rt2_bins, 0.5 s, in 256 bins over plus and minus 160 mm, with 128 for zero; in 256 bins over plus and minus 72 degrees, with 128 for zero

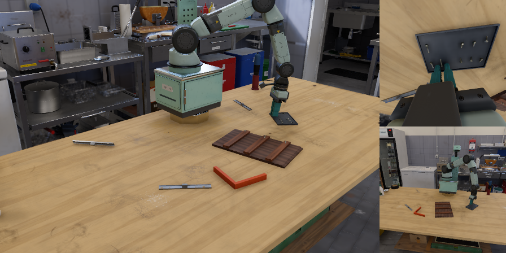R 272 312 20, -7 -10 -99, 84 -54 0, 11. Camera 1220 -1065 647, -69 60 -40, 66 75 0

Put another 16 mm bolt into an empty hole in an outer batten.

0 128 128 127 128 128 128 255
